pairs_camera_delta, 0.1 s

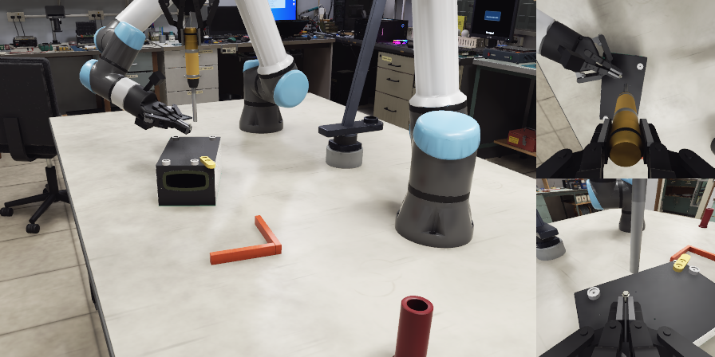R -212 -129 1244, 85 49 -22, -41 33 -85, 2. L -173 -323 1140, 0 93 36, 99 -5 13, 30. Camera 471, 1 -93 -36

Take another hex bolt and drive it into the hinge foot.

R: position x=+9 y=+13 z=+0 rotation rx=+0.1 ry=+0.4 rz=+0.3 grip=-1 | L: position x=-4 y=+5 z=+12 rotation rx=+0.3 ry=-0.1 rz=+0.1 grip=-29
